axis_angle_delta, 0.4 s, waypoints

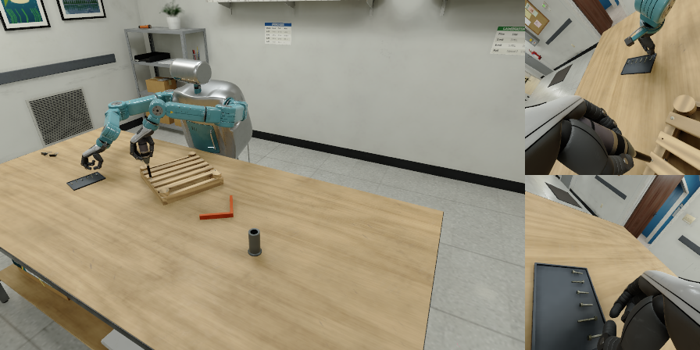R 714 -255 26, 17 2 -99, 49 -87 6, 0, tips 18 36 106, 18 58 108, 6 44 74. L 674 114 172, -5 8 -100, -71 70 9, 25, tips 20 -27 123, 23 -67 124, 6 -67 124. Base. Camera 1487 1180 761, -75 -45 -49, -50 87 -2

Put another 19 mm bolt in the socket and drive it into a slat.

right position: 0.0 0.0 0.0; gripper: 0.0; thumb: 0.0 0.0 0.0; index: 0.0 0.0 0.0; middle: 0.0 0.0 -0.1
left position: 0.0 0.0 -0.3; rotation: -0.91 -0.41 0.05 0.1; gripper: 1.0; thumb: 0.1 -3.1 -1.3; index: -0.2 1.7 -0.6; middle: 0.0 1.4 -0.6
base: 0.0 0.0 0.0
